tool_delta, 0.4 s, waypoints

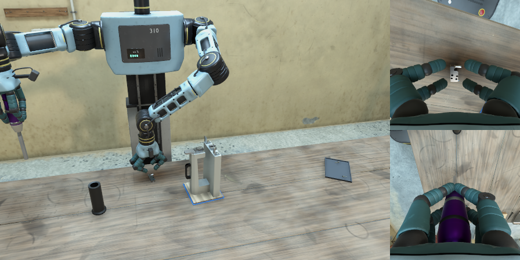R -500 348 746, 2 100 0, 22 -1 -98, 0, tips 20 -7 130, 19 5 131, -19 9 129, -19 -9 129. L -180 681 967, -1 100 6, 89 -1 45, 24, tips 19 20 109, 19 -20 109, -19 -20 109, -19 20 109. Base. Camera 709, 0 46 89, 100 0 0

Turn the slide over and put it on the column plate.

R500500499500500500500t499508496i500485492m500489495r500512495 L496500536501499499500t500500500i500500500m500500500r500499500 B500500500
